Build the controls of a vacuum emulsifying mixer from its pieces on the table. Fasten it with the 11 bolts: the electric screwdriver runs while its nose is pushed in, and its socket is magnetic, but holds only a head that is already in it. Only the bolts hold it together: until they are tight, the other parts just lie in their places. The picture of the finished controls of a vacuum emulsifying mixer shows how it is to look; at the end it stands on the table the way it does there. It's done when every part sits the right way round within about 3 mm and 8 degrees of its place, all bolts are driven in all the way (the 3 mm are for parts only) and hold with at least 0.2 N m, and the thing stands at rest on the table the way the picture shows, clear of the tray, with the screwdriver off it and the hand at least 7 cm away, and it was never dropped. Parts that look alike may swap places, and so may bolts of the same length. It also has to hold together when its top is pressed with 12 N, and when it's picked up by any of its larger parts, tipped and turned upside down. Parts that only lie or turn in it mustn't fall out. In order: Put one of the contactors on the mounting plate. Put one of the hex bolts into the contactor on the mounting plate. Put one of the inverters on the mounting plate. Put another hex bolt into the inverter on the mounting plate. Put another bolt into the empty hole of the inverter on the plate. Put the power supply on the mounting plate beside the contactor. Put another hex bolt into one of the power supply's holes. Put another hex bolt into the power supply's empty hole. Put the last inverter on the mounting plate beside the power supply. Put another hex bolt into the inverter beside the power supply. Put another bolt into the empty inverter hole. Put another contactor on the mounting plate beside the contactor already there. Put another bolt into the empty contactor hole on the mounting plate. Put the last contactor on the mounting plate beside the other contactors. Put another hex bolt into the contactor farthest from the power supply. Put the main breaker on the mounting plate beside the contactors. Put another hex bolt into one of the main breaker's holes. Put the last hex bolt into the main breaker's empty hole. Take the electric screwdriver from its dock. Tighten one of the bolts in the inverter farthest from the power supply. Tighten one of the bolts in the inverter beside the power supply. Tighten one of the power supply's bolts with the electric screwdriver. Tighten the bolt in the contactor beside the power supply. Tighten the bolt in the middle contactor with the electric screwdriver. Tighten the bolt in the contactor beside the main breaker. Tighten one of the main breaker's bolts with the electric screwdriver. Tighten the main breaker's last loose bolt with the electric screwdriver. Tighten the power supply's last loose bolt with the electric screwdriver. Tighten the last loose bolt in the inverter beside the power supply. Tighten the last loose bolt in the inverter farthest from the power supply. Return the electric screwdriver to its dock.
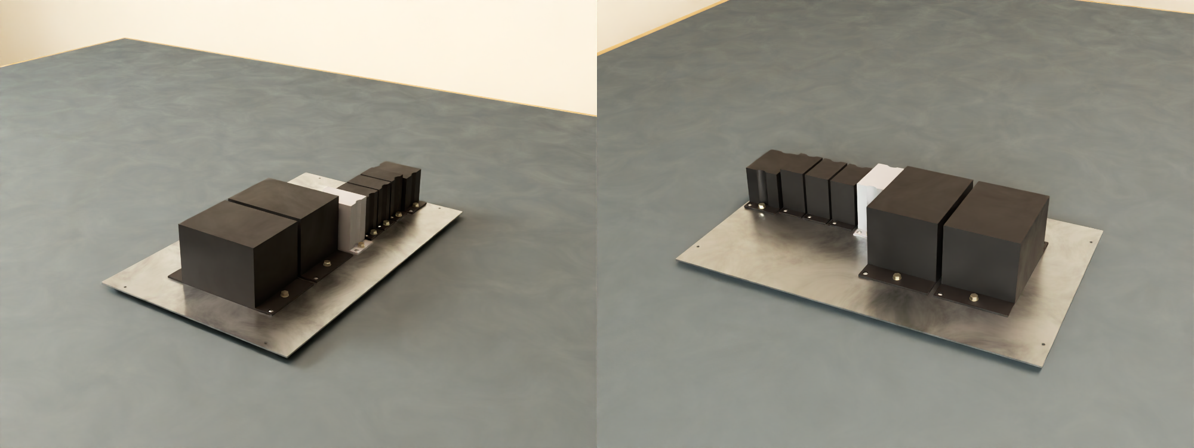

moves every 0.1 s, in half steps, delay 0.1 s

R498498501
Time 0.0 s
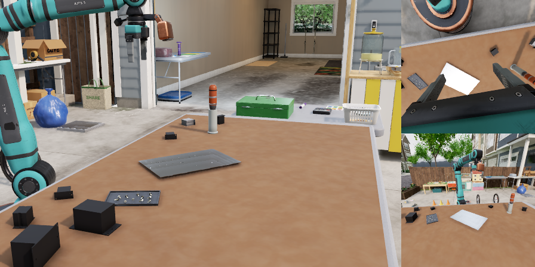C514 R439533657500600500525500597110

hold
hold
hold
hold
R497498499
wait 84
R498492501
R499476503
R503468512498504496500
R511478530499508492500
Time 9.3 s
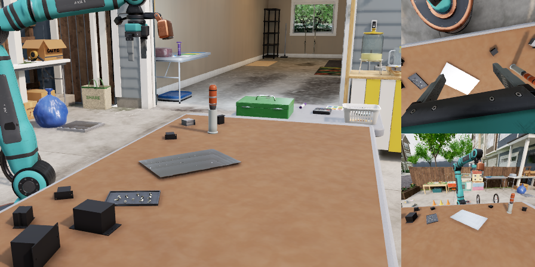C514 R440530659501600500526500596110

R518500547496514486500
R523534553494522481500
R522558551490528478460
R522570551489532474460
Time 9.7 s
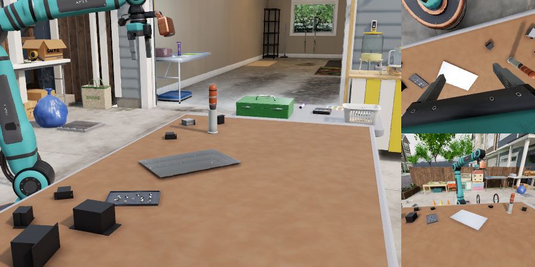C514 R443535667510599495537500593095

R523574549488532473460
R523574549488532473480
R523576547486532473500
R521574548484532474500
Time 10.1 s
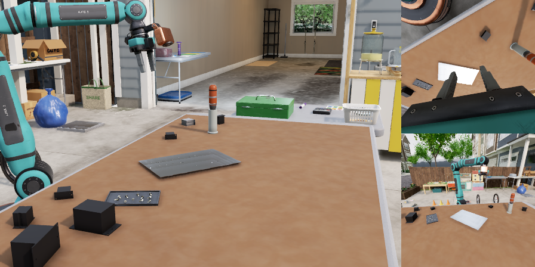C514 R448548675524596484556500583054

R522576549481532476500
R521576548481532478500
R520580546480532480500
R519578544480532480500
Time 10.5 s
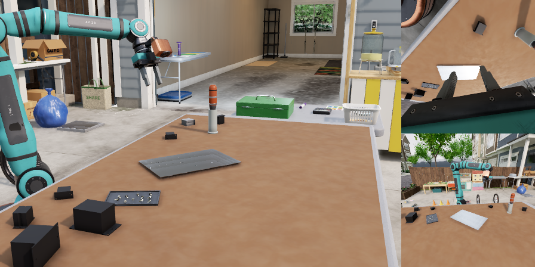C514 R452563684532588467572500570054

R518578547479532481500
R518576547477532482500
R517576549476532484500
R516578547474532485500
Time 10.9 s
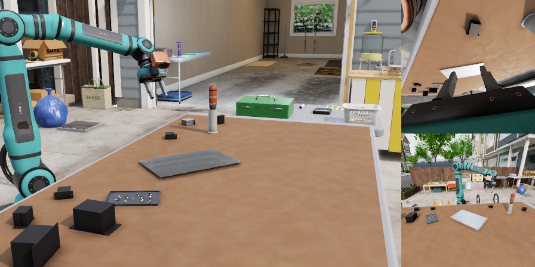C514 R456577693533578448585500553054

R516576547475532487500
R516574546473532488500
R517574543474532490500
R517576538474530492500
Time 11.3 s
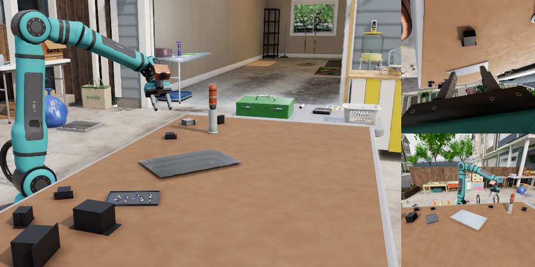C514 R459593702525564427594500533054

R517576530478526494500
R514574518485518496500
R511566504490512498500
R508550492
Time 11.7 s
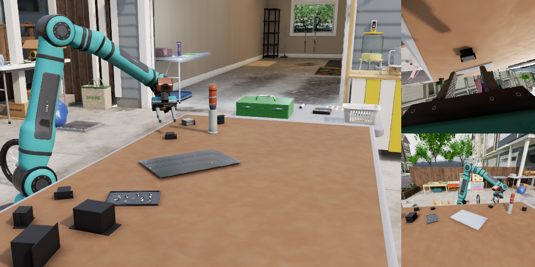C514 R462605706519556420597500523054

R505534487
hold
hold
R497498499
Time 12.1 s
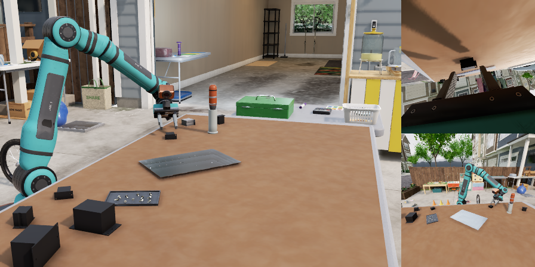C514 R463610704518556419598500522054

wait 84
R500502489
R503508477502502499500
R506514469
R507518466
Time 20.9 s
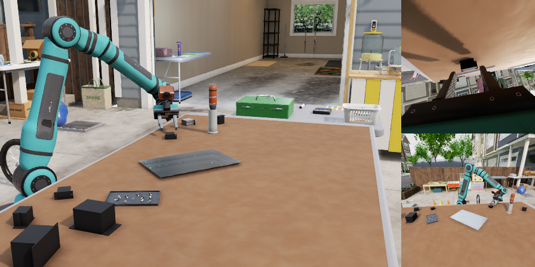C514 R464611701517556419598500521054

R505516472
R503510477
R502506484
R499504487
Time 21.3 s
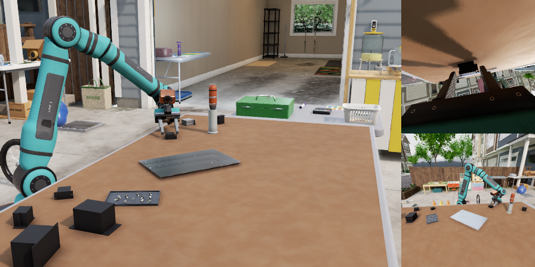C514 R465614697517556419598500521054

R499502492
hold
hold
R497498499500500500460
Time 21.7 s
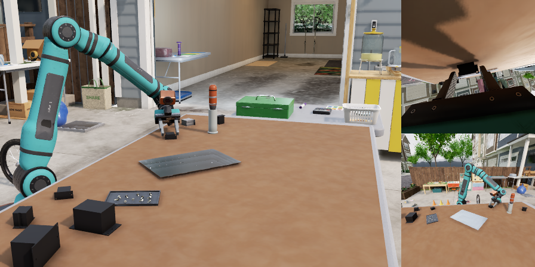C514 R465615696517556419598500521054

R497498499500500500460
R497498499500500500460
R497496499500500500490
R497496499500500500490
R497496499500500500490
hold
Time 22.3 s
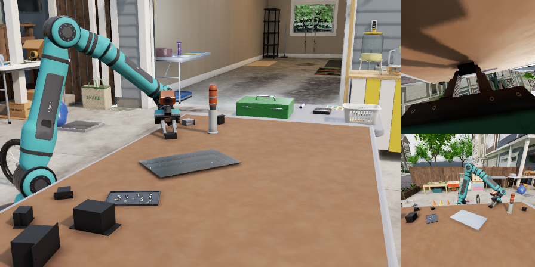C514 R465615696517556419598500521034

hold
R499498498
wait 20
R497488499
R497472499
R499452492504504500500
R500438480512510501500
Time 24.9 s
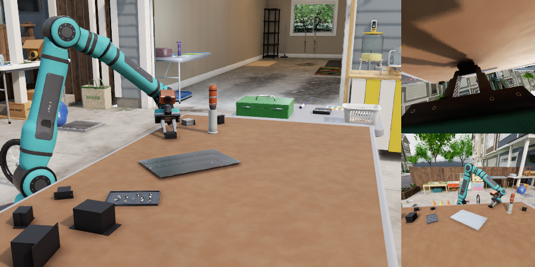C514 R465612696517556419598500521034

R499438463519516503500
R495450450525522502500
R493468440531524502500
R494484437533528501500
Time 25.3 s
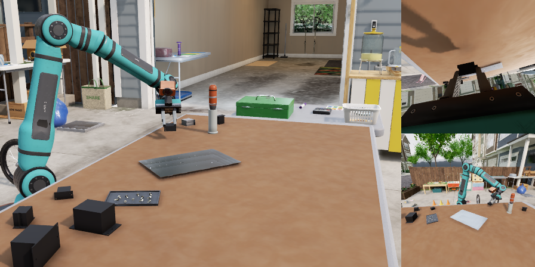C514 R465603689508566426599500510034

R495494434535528500500
R495498434535528500500
R495500434536528497500
R494502437535528496500
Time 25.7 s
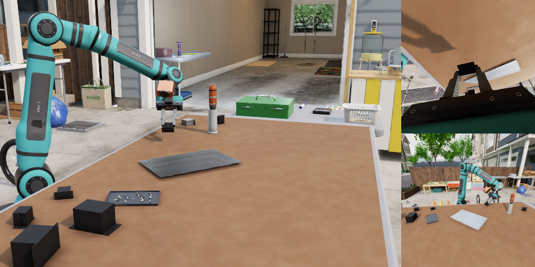C514 R464602676495583444600500490034

R496504436534528494500
R499504437534528492500
R499502437533530490500
R501500436533530490500
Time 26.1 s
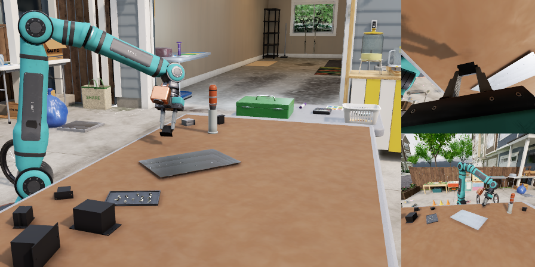C514 R464603666490592463597500475034

R501498436534528487500
R502496436533528486500
R502496436532528484500
R504498435530528483500
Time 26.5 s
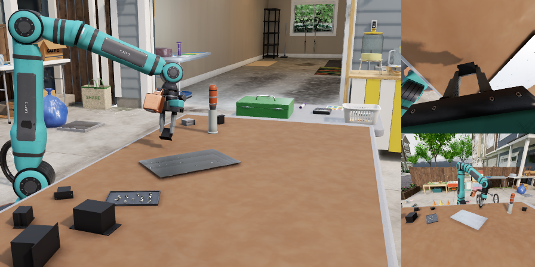C514 R465603655493599485591500457034

R506498434529528481500
R506498434529528481500
R505498432528528479500
R507498431527530477500
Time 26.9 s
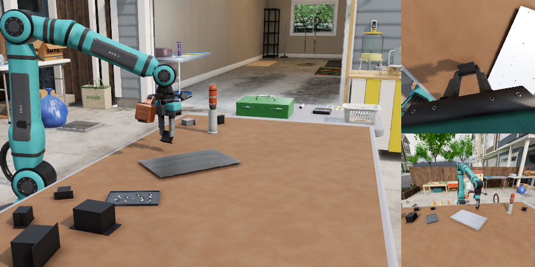C514 R466604643503600505582500442034

R508496433525530476500
R510496432525530476500
R511496434524528474500
R509496435523528473500
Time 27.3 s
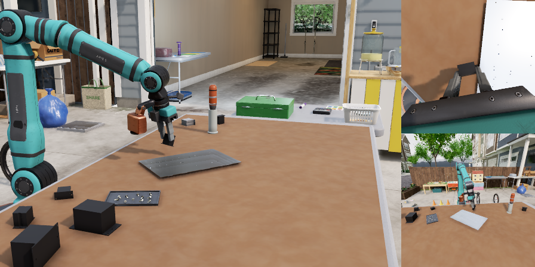C514 R468603630520596519569500428034

R508496433520528471500
R507496431518528472500
R508502429516524476500
R506510428512520482500
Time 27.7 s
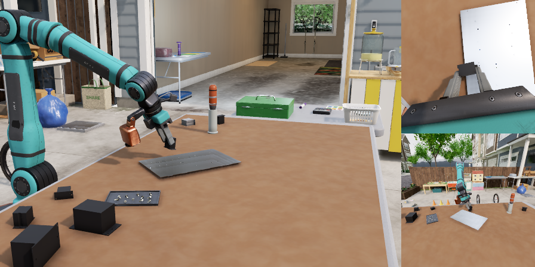C514 R470603618540588527556500417034

R502520436508514488500
R502524455
R501522478
R500514491
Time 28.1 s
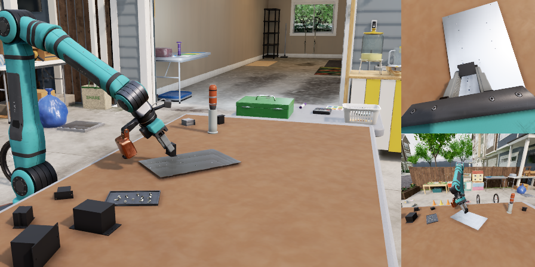C514 R471607608548583528549500413034

hold
hold
hold
hold
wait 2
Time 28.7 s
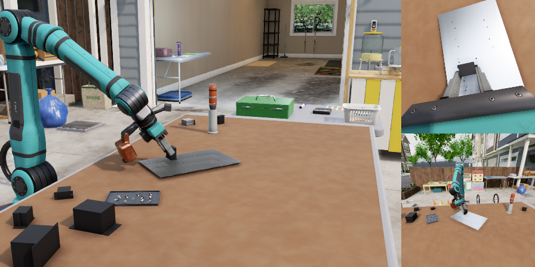C514 R471608607548584527549500413034

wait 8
R501506502
R503512501
R503516501
R501512502
R499508503
